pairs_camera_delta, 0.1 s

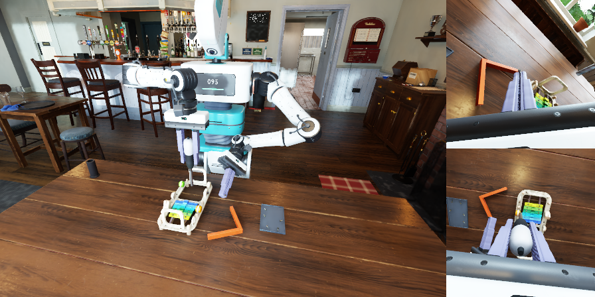R -112 36 716, 0 89 45, -98 -10 19, 34. L 1 177 828, -28 78 -55, -69 -57 -45, 2. Base. Camera 644, 1 -89 -45

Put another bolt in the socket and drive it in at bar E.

R: position x=+0 y=-1 z=+0 rotation rx=+0.0 ry=+0.0 rz=-0.1 grip=-10 | L: position x=-19 y=-5 z=-1 rotation rx=-9.3 ry=+11.7 rz=-8.1 grip=-1
